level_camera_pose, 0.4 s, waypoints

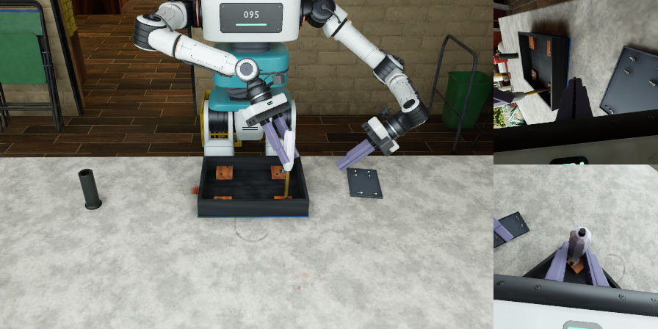R 116 615 960, 44 76 -48, -74 0 -68, 28. L 290 711 1060, -75 66 -8, 62 74 25, 2. Base. Camera 781, 0 56 83, 100 0 0
R529654490544576452426500432028 L572678515425566492562574525002 B500500500

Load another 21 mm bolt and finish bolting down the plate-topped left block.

R529656490544576453426500432000 L569676516418556491545574549000
